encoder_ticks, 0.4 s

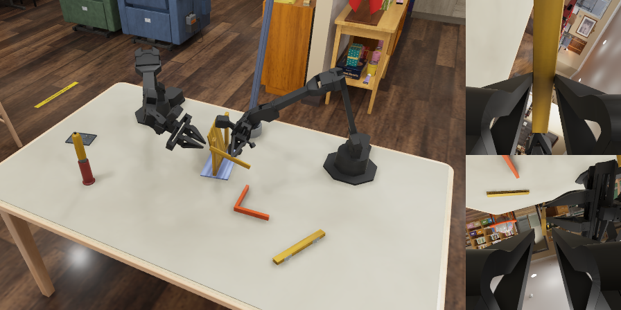R joints 34 29 73 73 61 -80, 441 -4 988, -12 93 -35, -98 -5 21, 18. L joints 67 20 102 -90 68 50, 418 99 951, 98 6 -21, 17 36 92, 21. Camera 1441 582 1843, -71 -33 -62, -43 90 0
2438,2378,2880,2882,2739,1140,18,2815,2274,3203,1029,2816,2614,21

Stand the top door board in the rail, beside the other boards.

2470,2414,2843,2886,2713,1148,18,2815,2274,3203,1029,2816,2614,17
